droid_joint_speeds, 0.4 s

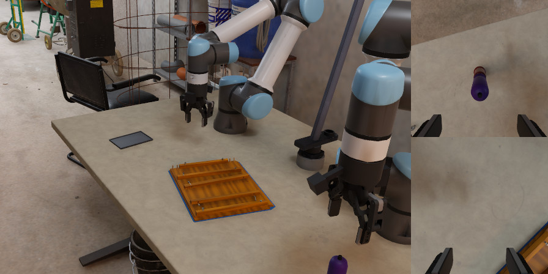R joints -3 -29 143 114 90 -28, 319 -298 895, 0 0 -100, -42 91 0, 62. L joints -33 0 97 97 90 -48, 545 577 1060, 0 0 -100, -26 -97 0, 83. Camera 1157 989 1547, -51 -75 -43, -83 55 4

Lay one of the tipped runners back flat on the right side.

[0.20, 0.07, 0.01, 0.10, 0.01, 0.93, 0.36, 0.00, 0.00, 0.00, 0.00, 0.00, 0.00, 0.02]
